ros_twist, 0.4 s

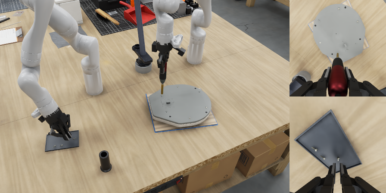R 348 -551 802, 26 23 -94, -67 74 -1, 10. L 309 -43 992, 1 1 -100, 70 -71 0, 34. Camera 1199 -571 1741, -67 32 -67, 44 90 0

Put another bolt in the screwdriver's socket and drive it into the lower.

right_twist: {linear: {x: -0.001, y: 0.001, z: -0.019}, angular: {x: 0.01, y: 0.02, z: -0.08}}
right_gripper: {position: 0.010}
left_twist: {linear: {x: -0.001, y: -0.003, z: -0.013}, angular: {x: 0.00, y: 0.00, z: 0.00}}
left_gripper: {position: 0.020}
